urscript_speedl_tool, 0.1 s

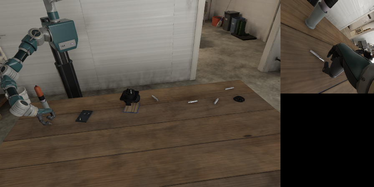R -629 740 822, 20 98 -7, 35 0 94, 8, tips 17 31 107, 18 63 108, 6 44 74, -10 40 66, -22 39 60. Base. Camera 761, -3 56 83, 100 6 0

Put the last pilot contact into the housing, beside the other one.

speedl(in_tool([0.016, 0.005, 0.055, 0.00, 0.00, 0.00]), a=5)
rq_move(234)
set_thumb([0.000, 0.000, 0.000])
set_index([0.000, 0.000, 0.000])
set_middle([0.000, 0.000, 0.000])
set_ring([0.000, 0.000, 0.000])
set_little([0.000, 0.000, 0.000])
set_base([0.000, 0.000, 0.00])
